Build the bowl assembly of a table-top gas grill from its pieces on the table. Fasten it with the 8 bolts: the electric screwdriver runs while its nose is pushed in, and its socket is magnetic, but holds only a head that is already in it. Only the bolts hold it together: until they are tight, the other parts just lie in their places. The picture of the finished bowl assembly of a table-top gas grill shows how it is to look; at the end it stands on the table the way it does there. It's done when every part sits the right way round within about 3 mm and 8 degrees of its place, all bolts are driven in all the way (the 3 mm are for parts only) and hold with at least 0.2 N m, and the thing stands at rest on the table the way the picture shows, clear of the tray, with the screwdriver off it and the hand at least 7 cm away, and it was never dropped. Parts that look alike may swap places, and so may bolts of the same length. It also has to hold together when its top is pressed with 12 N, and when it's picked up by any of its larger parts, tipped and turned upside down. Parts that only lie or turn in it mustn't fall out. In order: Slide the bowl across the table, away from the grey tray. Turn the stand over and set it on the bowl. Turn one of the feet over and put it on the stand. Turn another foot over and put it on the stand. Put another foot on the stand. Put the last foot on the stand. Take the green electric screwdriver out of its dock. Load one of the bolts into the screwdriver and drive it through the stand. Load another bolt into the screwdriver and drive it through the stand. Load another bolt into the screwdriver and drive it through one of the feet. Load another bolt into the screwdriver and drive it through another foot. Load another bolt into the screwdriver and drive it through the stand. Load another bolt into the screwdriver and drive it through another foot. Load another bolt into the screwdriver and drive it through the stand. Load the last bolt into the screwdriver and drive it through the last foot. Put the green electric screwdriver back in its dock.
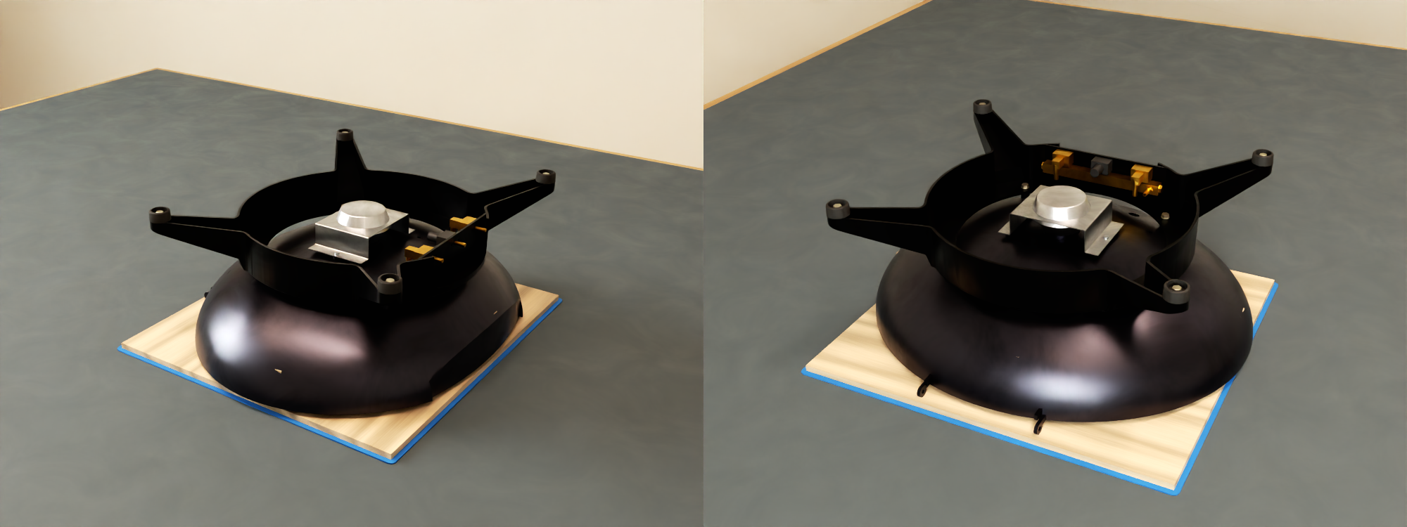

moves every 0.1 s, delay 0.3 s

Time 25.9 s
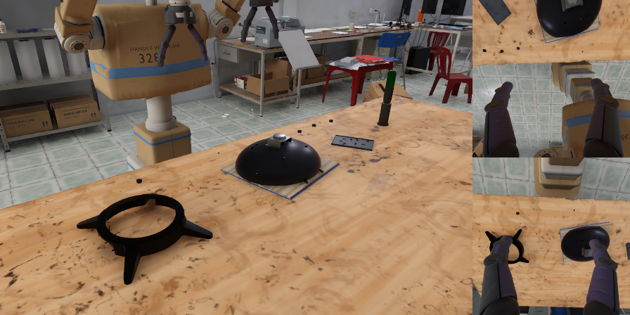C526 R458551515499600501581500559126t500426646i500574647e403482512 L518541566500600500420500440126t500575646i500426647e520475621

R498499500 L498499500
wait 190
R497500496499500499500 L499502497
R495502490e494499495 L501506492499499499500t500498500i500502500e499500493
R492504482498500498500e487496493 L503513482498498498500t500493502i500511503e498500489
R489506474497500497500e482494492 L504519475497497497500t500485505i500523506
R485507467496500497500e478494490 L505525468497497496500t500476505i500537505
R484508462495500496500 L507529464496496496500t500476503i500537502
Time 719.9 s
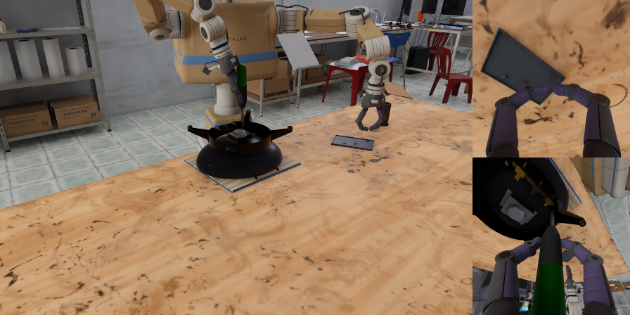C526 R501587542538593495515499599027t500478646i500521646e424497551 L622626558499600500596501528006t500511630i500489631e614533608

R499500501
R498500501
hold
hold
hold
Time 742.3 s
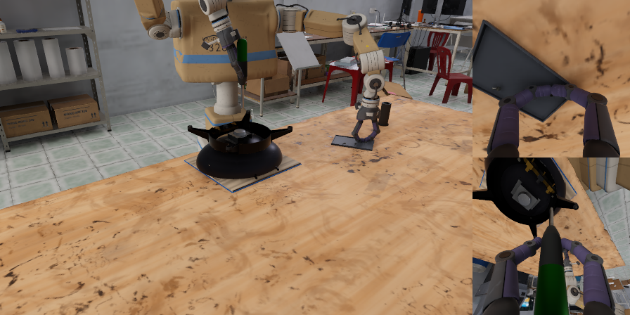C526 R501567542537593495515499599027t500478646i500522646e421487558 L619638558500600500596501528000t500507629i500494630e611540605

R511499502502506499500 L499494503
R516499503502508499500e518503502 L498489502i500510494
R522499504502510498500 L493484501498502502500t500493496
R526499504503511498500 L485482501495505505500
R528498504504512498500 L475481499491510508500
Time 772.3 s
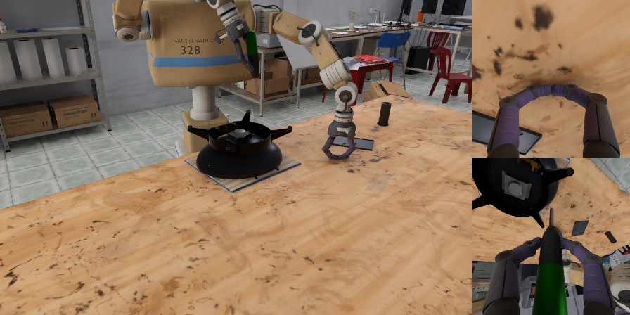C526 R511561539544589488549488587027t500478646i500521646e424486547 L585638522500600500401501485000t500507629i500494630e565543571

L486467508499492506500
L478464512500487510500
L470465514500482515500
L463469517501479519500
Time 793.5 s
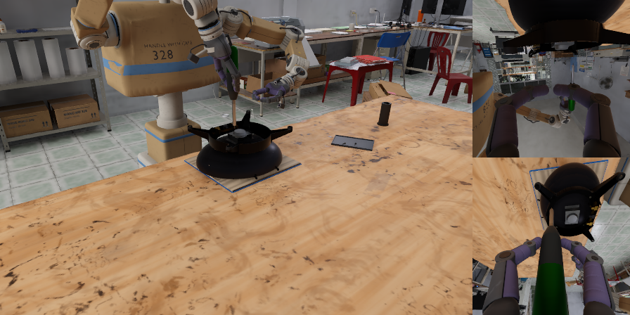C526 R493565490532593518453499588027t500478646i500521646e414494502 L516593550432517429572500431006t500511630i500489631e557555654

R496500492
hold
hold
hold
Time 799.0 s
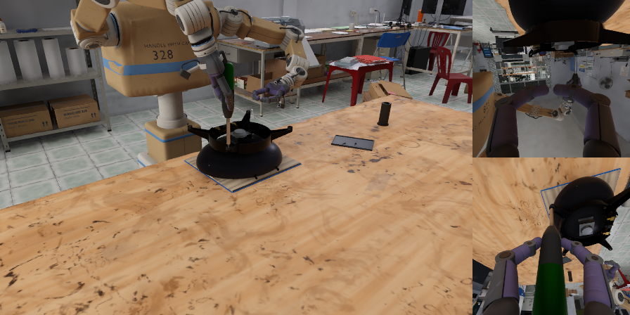C526 R490574479532594513464500593027t500478646i500521646e413500497 L516593550432517429572500431006t500511630i500489631e557554654

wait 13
R499498501
hold
R499499502
R499500501
R498501501
R498501501
hold
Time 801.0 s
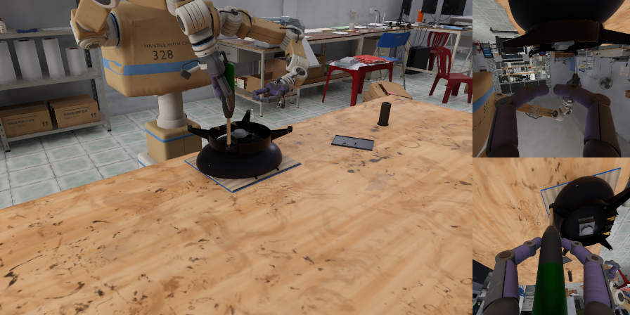C526 R490574479532594513464500593027t500478646i500521646e414500497 L516593550432517429572500431006t500511630i500489631e557554654

hold
hold
hold
hold
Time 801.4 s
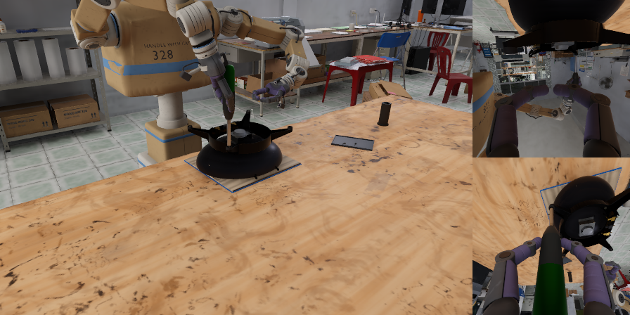C526 R490575479532594513464500593027t500478646i500521646e414500497 L516593550432517429572500431006t500511630i500489631e557554654

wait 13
R498498501
hold
R498499502
R497499501
R497500501
R498500500
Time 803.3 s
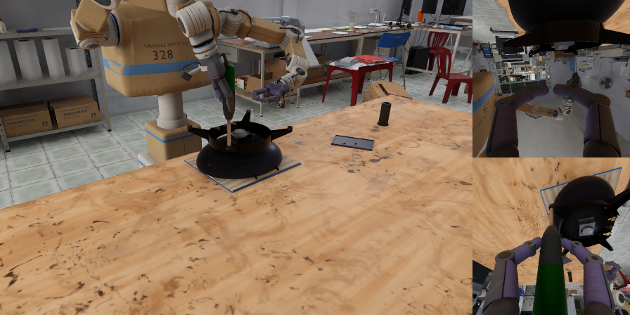C526 R490575479532594513464500593026t500478646i500521646e414500497 L516593550432517429572500431006t500511630i500489631e557554654

R498500501
R498499501
hold
hold
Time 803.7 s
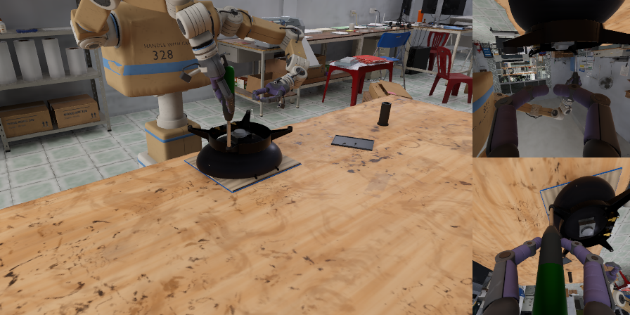C526 R490576479532594513464500593026t500478646i500521646e414501496 L516593550432517429572500431006t500511630i500489631e557554654

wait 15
R498497500
R498496500
hold
R498496500
hold
R498498501
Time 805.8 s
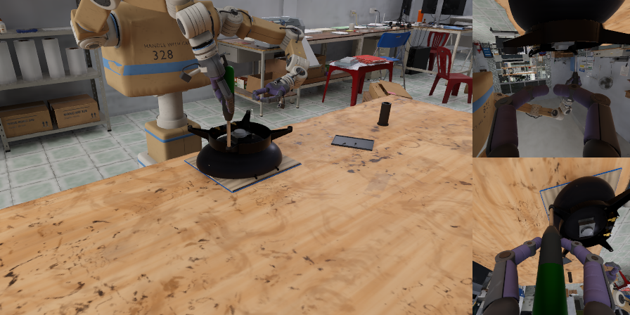C526 R490576479532594513464500593027t500478646i500521646e414501497 L516593550432517429572500431006t500511630i500489631e557555654

R498499501
R498500501
R498500501
R498500501
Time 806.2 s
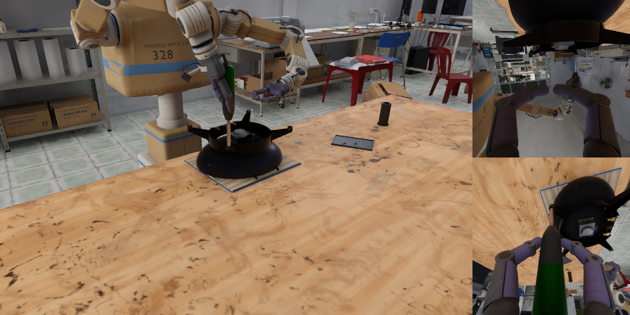C526 R490576479532594513464500593027t500478646i500521646e414501497 L516593550432517429572500431006t500511630i500489631e557554654

hold
hold
hold
hold
hold
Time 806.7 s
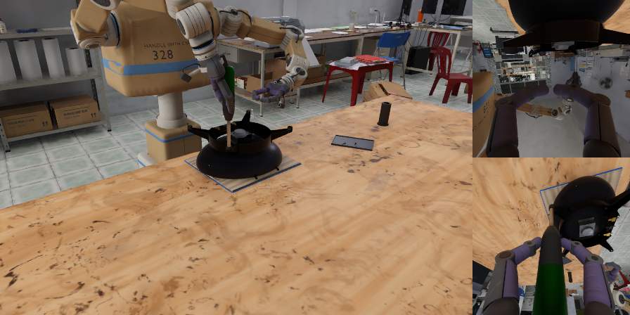C526 R490576479532594513464500593026t500478646i500521646e414501496 L516593550432517429572500431006t500511630i500489631e557554654

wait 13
R498500501
R498501501
R499502501
R499502501
R499502501
R498503501
hold
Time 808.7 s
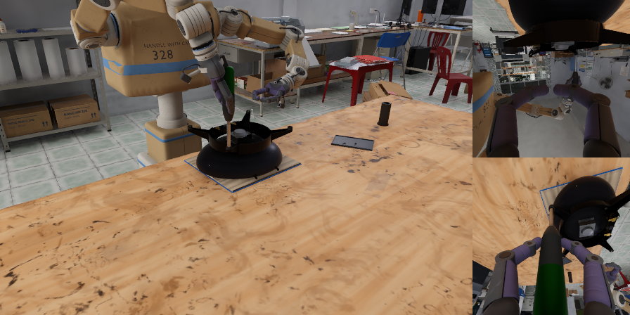C526 R490577480532594513464500593026t500478646i500521646e414501496 L516593550432517429572500431006t500511630i500489631e557555653

R498502500
hold
R498502500
hold
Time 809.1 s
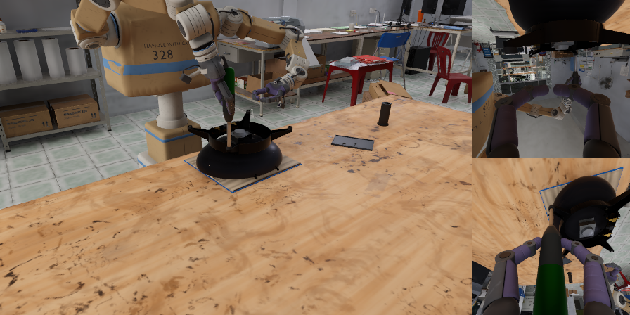C526 R490577480532594513464500593026t500478646i500521646e414501496 L516593550432517429572500431006t500511630i500489631e557555653

hold
R498502501
hold
R498502501
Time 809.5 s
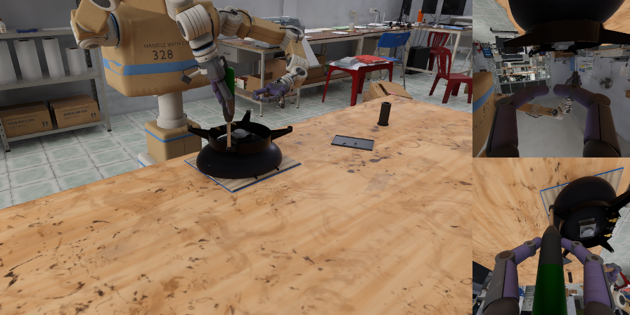C526 R490577479532594513464500593026t500478646i500521646e414502496 L516593550432517429572500431006t500511630i500489631e557555653

hold
R498503500
hold
hold
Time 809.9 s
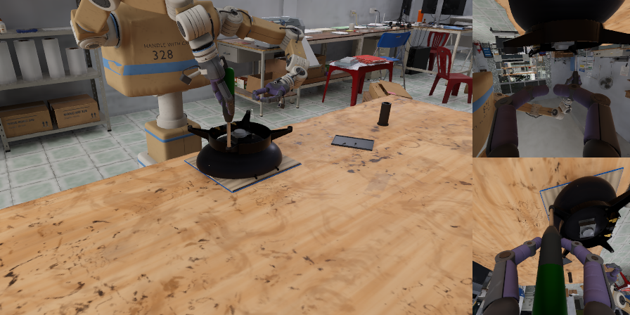C526 R490577479532594513464500593026t500478646i500521646e414502496 L516593550432517429572500431006t500511630i500489631e557555653

hold
hold
hold
hold
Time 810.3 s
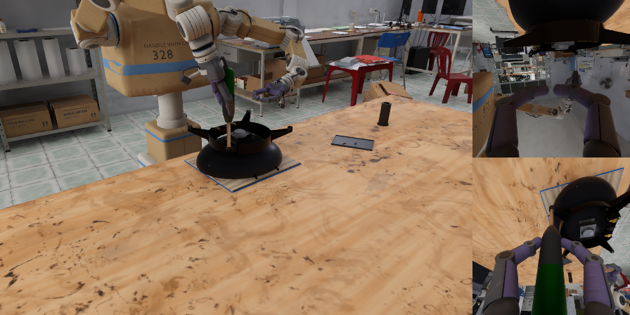C526 R490578479532594513464500593026t500478646i500521645e414502496 L516593550432517429572500431006t500511630i500489631e557555653

R499503501
hold
hold
hold
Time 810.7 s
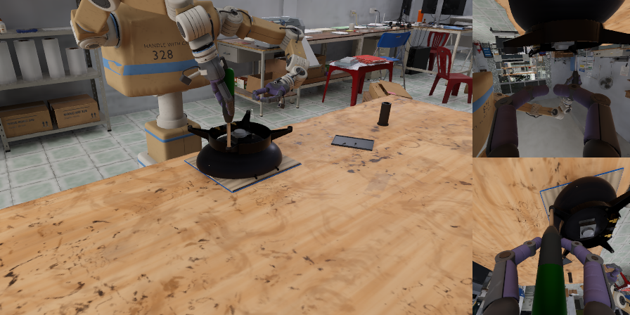C526 R490578479532594513464500593026t500478646i500521645e414502496 L516593550432517429572500431006t500511630i500489631e557555653

hold
hold
hold
Ri500462479
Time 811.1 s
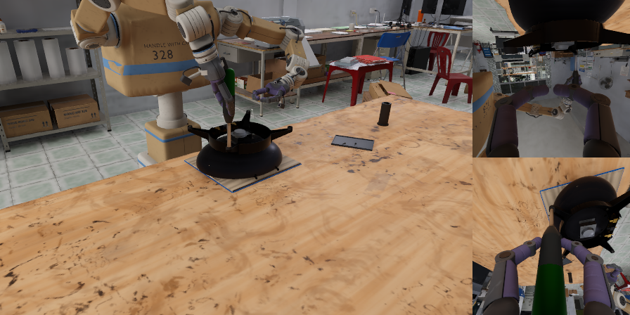C526 R490578479532594513464500593026t500478646i500521645e414502496 L516593550432517429572500431006t500511630i500489631e557555653

hold
hold
hold
hold
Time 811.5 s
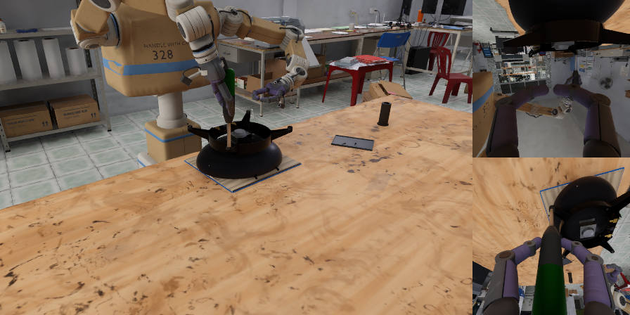C526 R490578479532594513464500593026t500478646i500521645e414502496 L516593550432517429572500431006t500511630i500489631e557555653

hold
hold
hold
hold
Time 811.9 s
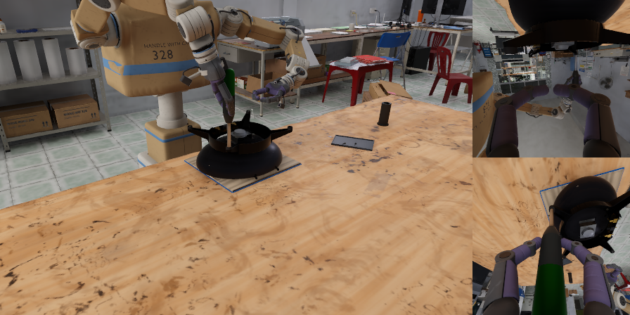C526 R490578479532594513464500593026t500478646i500521645e414502496 L516593550432517429572500431006t500511630i500489631e557555653

hold
hold
hold
hold
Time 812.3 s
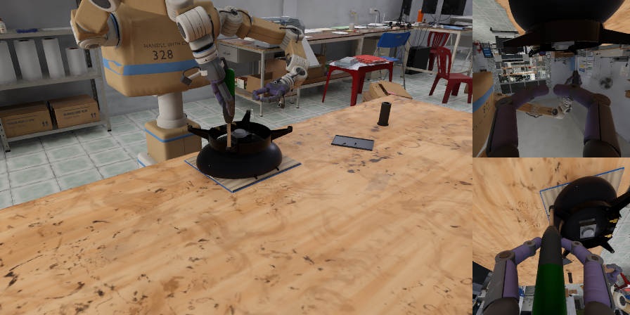C526 R490578479532594513464500593026t500478646i500521645e414502496 L516593550432517429572500431006t500511630i500489631e557555653

R498502500500501500500i500462480
hold
hold
hold
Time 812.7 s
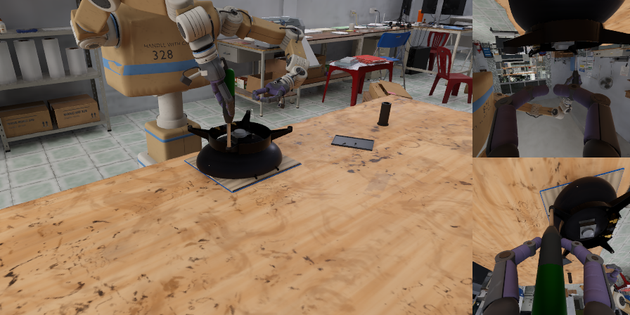C526 R490578479532594513464500593026t500478646i500521645e414502496 L516593550432517429572500431006t500511630i500489631e557555653

hold
hold
hold
hold
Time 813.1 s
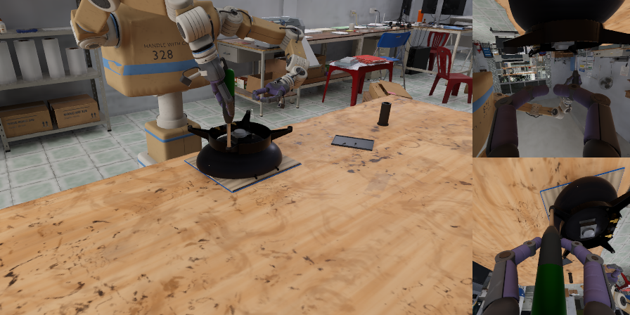C526 R490578479533594513464500593026t500478646i500521645e414502496 L516593550432517429572500431006t500511630i500489631e557555653

hold
hold
hold
hold
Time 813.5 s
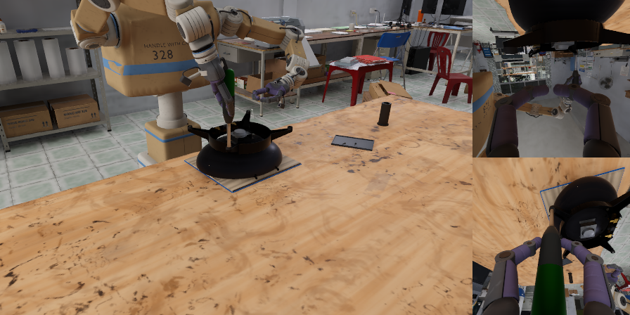C526 R490578479533594513464500593026t500478646i500521645e414502496 L516593550432517429572500431006t500511630i500489631e557555653

hold
hold
hold
hold
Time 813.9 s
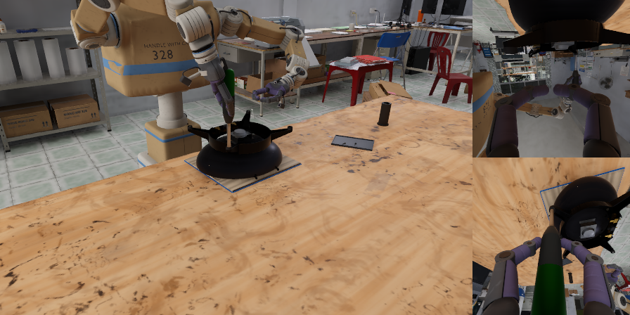C526 R490578479533594513464500593026t500478646i500521645e414502496 L516593550432517429572500431006t500511630i500489631e557555653

hold
hold
hold
hold
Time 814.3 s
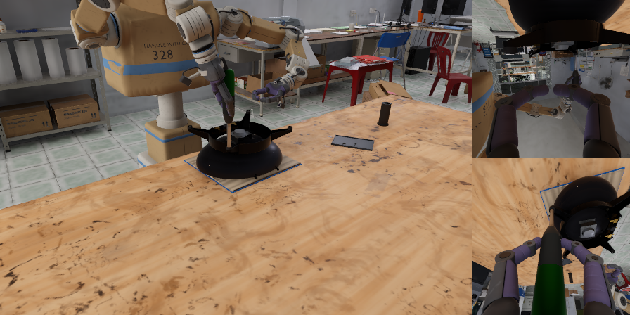C526 R490578479533594513464500593026t500478646i500521645e414502496 L516593550432517429572500431006t500511630i500489631e557555653

hold
hold
hold
hold
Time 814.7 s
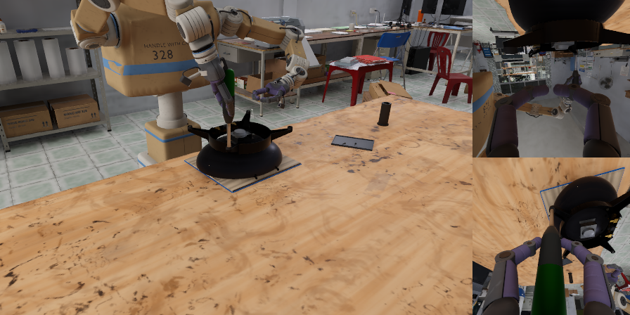C526 R490578479533594513464500593026t500478646i500521645e414502496 L516593550432517429572500431006t500511630i500489631e557555653

hold
hold
hold
hold
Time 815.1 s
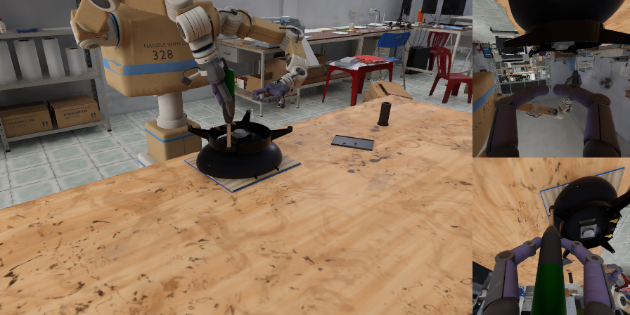C526 R490578479533594513464500593026t500478646i500521645e414502496 L516593550432517429572500431006t500511630i500489631e557555653

hold
hold
hold
hold
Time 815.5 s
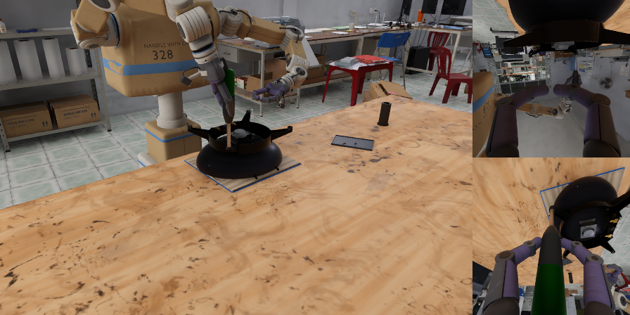C526 R490578479533594513464500593026t500478646i500521645e414502496 L516593550432517429572500431006t500511630i500489631e557555653

hold
hold
hold
hold
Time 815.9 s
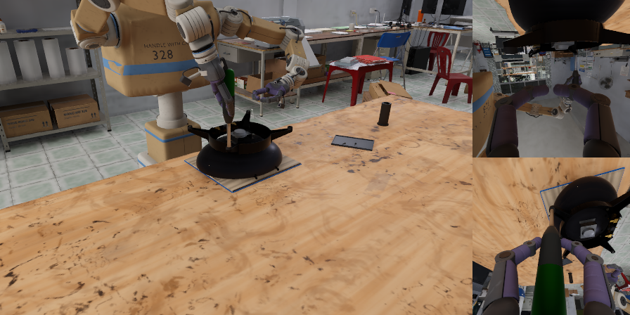C526 R490578479533594513464500593026t500478646i500521645e414502496 L516593550432517429572500431006t500511630i500489631e557555653

hold
hold
hold
hold
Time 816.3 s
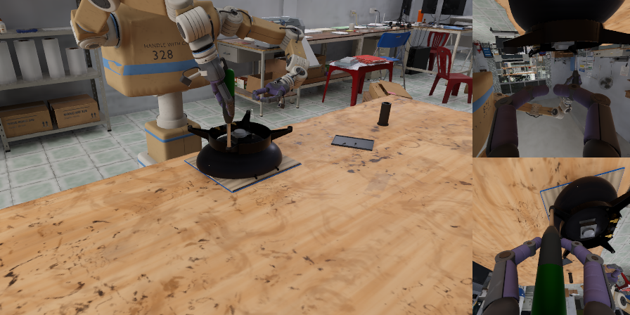C526 R490578479533594513464500593026t500478646i500521645e414502496 L516593550432517429572500431006t500511630i500489631e557555653

hold
hold
hold
Rt500528487
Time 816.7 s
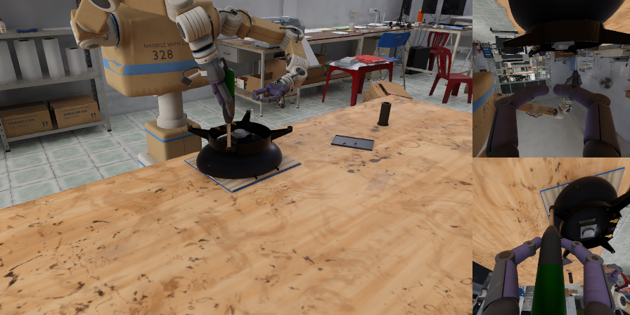C526 R490578479533594513464500593026t500478646i500521645e414502496 L516593550432517429572500431006t500511630i500489631e557555653

R498501501
hold
R498500501
R498500501
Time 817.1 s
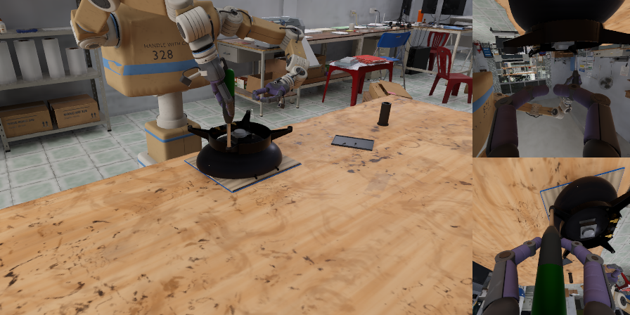C526 R490578479533594513464500593026t500478646i500521645e414502496 L516593550432517429572500431006t500511630i500489631e557555653

R498499501
R498498501
R498495501i500462480
R499490501
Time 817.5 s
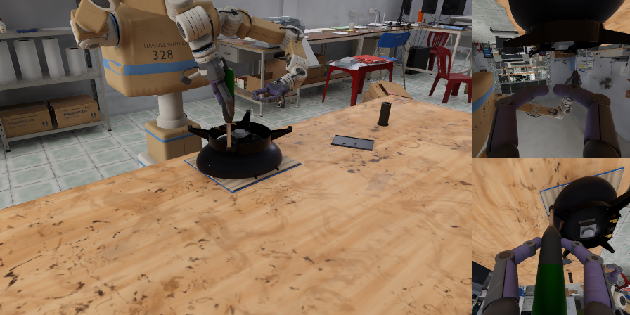C526 R490578479533594513464500593027t500478646i500521645e414502496 L516593550432517429572500431006t500511630i500489631e557555653

R499482501
R499471500
R498468500
R498473500
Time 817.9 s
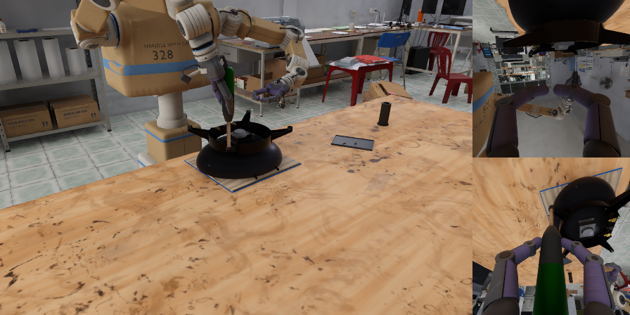C526 R490576479532594513464500593027t500478646i500521646e414501496 L516593550432517429572500431006t500511630i500489631e557555653

R498481500
R498490501
hold
hold
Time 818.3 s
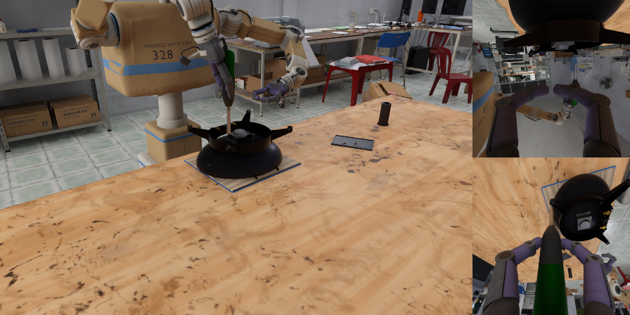C526 R490566479533594513464500593027t500478646i500521646e414496500 L516593550432517429572500431006t500511630i500489631e557554654

hold
hold
hold
B500503498
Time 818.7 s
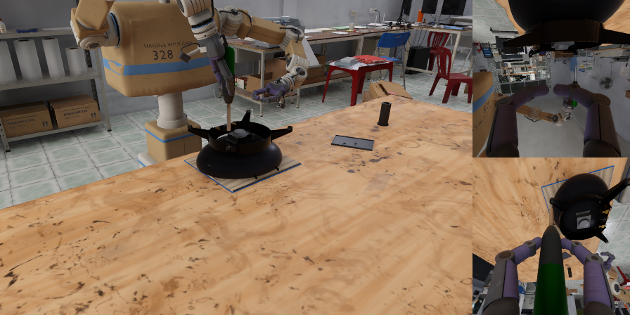C526 R490564479532594513464500593027t500478646i500521646e414496500 L516593550432517429572500431006t500511630i500489631e557554654

B499513489
B498528477
B497542466
B497550460
B497553458
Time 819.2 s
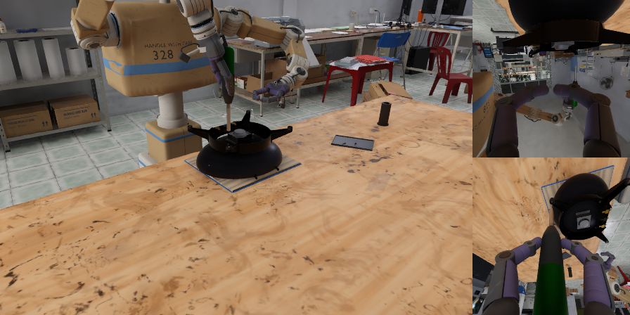C526 R490564479533594512465500594027t500478646i500521646e415496502 L517592550431518430572500430006t500511630i500489631e560554653

B497549460
R497499499 B497539468
B498526479
hold
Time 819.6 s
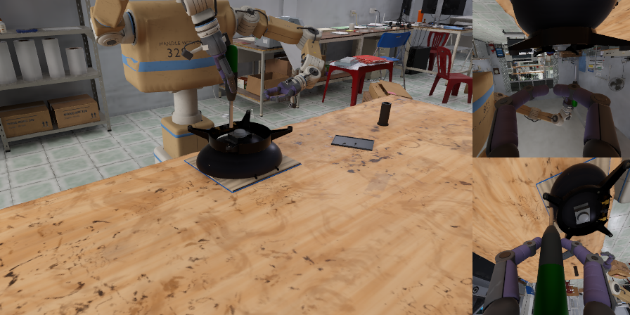C526 R493564486534594509475500597027t500478646i500521646e419496516 L527593553424517437564500423006t500511630i500489631e580554651

hold
hold
hold
hold
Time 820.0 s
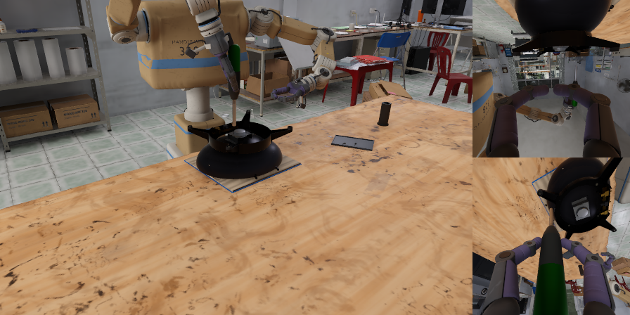C526 R494564490534594507482500598027t500478646i500521646e422496524 L532593554420517442559500419006t500511630i500489631e591555648

hold
hold
hold
hold
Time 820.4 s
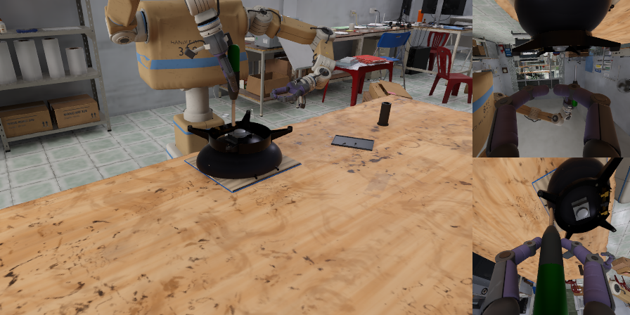C526 R494564490534594507482500598027t500478646i500521646e423496524 L532593554420517442559500419006t500511630i500489631e591554649

hold
hold
hold
hold
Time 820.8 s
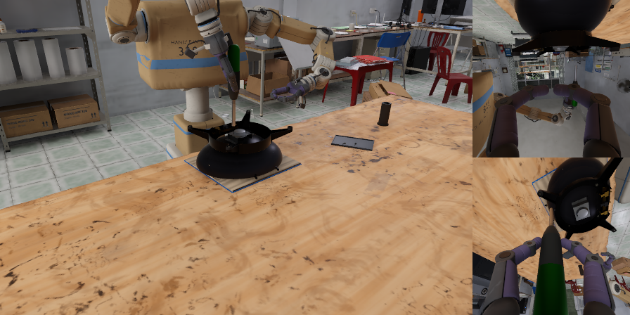C526 R494564489534594507482500598027t500478646i500521646e423496524 L532593554420517442559500419006t500511630i500489631e591554649

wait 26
R499498503 L499498500501500500500
R501498507501502499500 L499497499505499501500
R505499514503505499500 L500496498510498503500
R509500522505508498500 L500496497517497505500
R514502531506510498500 L501498495523496507500
R517503538507512497500 L503500494527495508500
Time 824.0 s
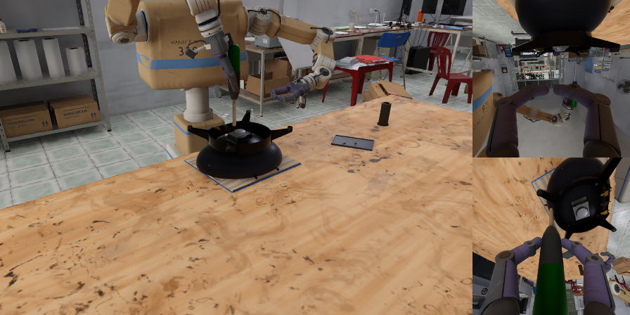C526 R494564490534594507482499598027t500478646i500521646e422496524 L532592554420518442559503419006t500511630i500489631e591554649

R520504542508514497500 L505503494529494508500
R520503542509514497500 L506505495530493507500
R520502542509514497500 L506507495530492506500
R521502543509514496500 L507509496531491505500
